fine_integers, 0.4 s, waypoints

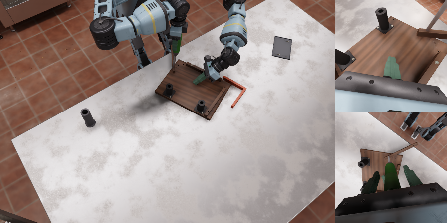R 406 -124 970, -1 -1 -100, -71 71 0, 66. L 546 -96 792, -24 -71 -67, -81 52 -27, 0. Base. Camera 1117 -696 1961, -39 29 -88, 59 81 1
40623,-12398,97019,11967,-28921,116,6611,54580,-9565,79187,10418,-22116,7924,0,0,0,0

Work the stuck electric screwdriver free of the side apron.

40782,-12427,96831,20355,-23772,23,6611,54410,-9359,77410,10566,-22269,7608,22,3,4,2
